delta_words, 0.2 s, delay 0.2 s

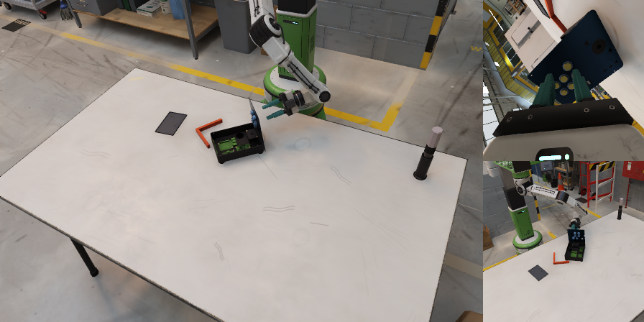R 16 1009 1223, -94 21 -26, 31 83 -46, 36. Base. Camera 1897, -7 73 68, 100 9 0

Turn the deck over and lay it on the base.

R left 9 down 20 near 5 tipaway 1 ccw 1 tipleft 8 B500500500
